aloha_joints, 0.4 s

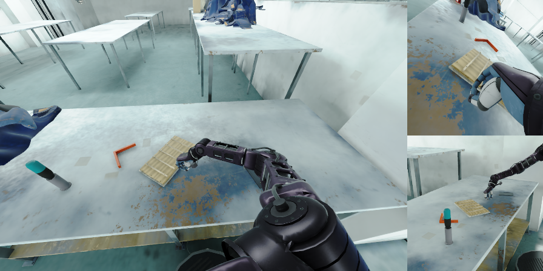R joints 34 47 -52 86 73 -44 -7, 499 -176 67, -12 19 -98, 85 53 0, 0, tips 15 33 90, 16 44 91, 6 36 58, -9 34 52, -18 33 47. Torso joints 729. Base. Head -34 44. Camera 119 -49 693, 59 -40 -70, -56 -83 0
[0.590, 0.823, -0.911, 1.501, 1.267, -0.761, -0.117, 0.00, 0.015, 0.033, 0.090, 0.016, 0.044, 0.091, 0.006, 0.036, 0.058, -0.009, 0.034, 0.052, -0.018, 0.033, 0.047, 0.729, 0.000, 0.000, 0.000, -0.594, 0.776]

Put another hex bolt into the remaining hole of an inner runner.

[0.604, 0.800, -0.943, 1.575, 0.971, -0.779, 0.046, 0.00, 0.015, 0.035, 0.089, 0.016, 0.042, 0.091, 0.006, 0.036, 0.060, -0.009, 0.034, 0.053, -0.017, 0.033, 0.048, 0.729, 0.000, 0.000, 0.000, -0.594, 0.776]
